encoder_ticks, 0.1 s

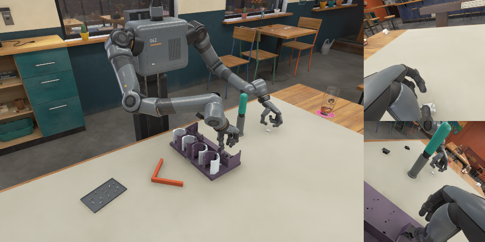R joints 39 14 -36 80 63 -77 -50, 557 40 79, 0 0 -100, -7 100 0, 23, tips 17 27 123, 25 66 125, 6 66 125, -13 40 67. L joints -12 39 -6 106 23 -48 62, 520 385 34, 21 -38 -90, -81 -58 6, 14, tips 17 -25 108, 26 -66 108, 6 -44 75, -13 -41 67. Torso joints 678. Base. Camera 1192 -603 731, -72 47 -51, 55 84 -1
2496,2209,1633,2959,2767,1167,1477,23,17,27,123,25,66,125,6,66,125,-13,40,67,1910,2490,1975,3257,2310,1499,2752,14,17,-25,108,26,-66,108,6,-44,75,-13,-41,67,678,0,0,2048

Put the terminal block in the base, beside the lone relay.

2496,2209,1633,2959,2767,1168,1477,23,17,27,123,25,67,125,6,66,125,-13,41,67,1907,2503,1989,3287,2325,1471,2755,13,17,-26,107,25,-66,109,6,-44,75,-13,-41,66,678,0,0,2048
